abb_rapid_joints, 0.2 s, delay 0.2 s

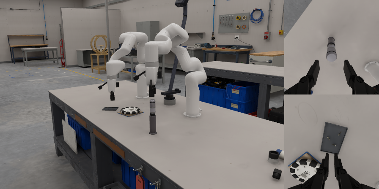R joints 72 6 -48 136 6 40 48, 453 -156 860, 1 0 -100, -47 -88 0, 13. L joints 81 31 -108 118 30 76 -80, 485 435 1015, -1 -1 -100, -67 -74 1, 60. Camera 1299 1582 1344, -53 -82 -24, -84 55 -2
T_ROB_R: MoveAbsJ [72.0,5.8,-48.1,135.7,6.2,40.4,47.8], vmax, fine, tool0;
T_ROB_R: g_MoveTo 12.9;
T_ROB_L: MoveAbsJ [80.7,30.6,-107.6,117.7,29.9,75.5,-80.2], vmax, fine, tool0;
T_ROB_L: g_MoveTo 60.3;

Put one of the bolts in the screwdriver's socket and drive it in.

T_ROB_R: MoveAbsJ [71.3,12.1,-49.6,130.4,14.8,45.7,34.2], vmax, fine, tool0;
T_ROB_L: MoveAbsJ [80.3,30.6,-106.2,119.6,30.6,73.3,-80.4], vmax, fine, tool0;
